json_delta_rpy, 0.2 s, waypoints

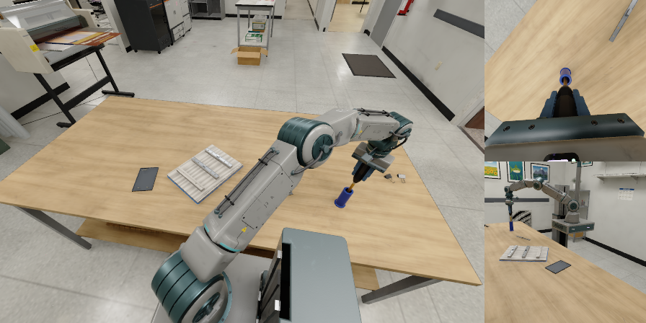R -421 -470 212, 0 0 -100, 81 -59 0, 29. Base. Head -80 47. Camera -63 71 785, 12 -67 -73, -98 -17 0

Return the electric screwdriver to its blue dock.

{"arm": {"position": {"x": 0.7, "y": -0.3, "z": -45.4}, "rotation": {"roll": 0.2, "pitch": 0.1, "yaw": -0.4}, "grip": 0.18}, "base": {"forward": -0.1, "left": -0.1, "turn_left": 0.0}, "head": {"pan": 0.4, "tilt": 0.0}}
